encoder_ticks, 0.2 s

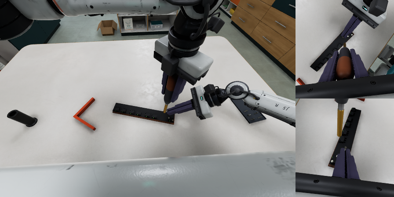R joints 35 65 -59 115 -75 47 -60, 377 -121 52, 6 76 -65, 100 -8 -1, 2. L joints 106 -2 -91 90 -74 89 39, 360 -89 218, 0 0 -100, -79 -61 0, 32. Torso joints 326. Base. Camera 141 -3 522, 56 -3 -83, -5 -100 0
2451,2792,1374,3352,1197,2579,1365,2,3257,2027,1016,3069,1208,3060,2493,32,326,0,0,2048

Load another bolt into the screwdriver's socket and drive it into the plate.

2347,2786,1432,3311,1383,2539,1151,0,3291,2065,1007,3095,1241,3056,2762,22,326,0,0,2048
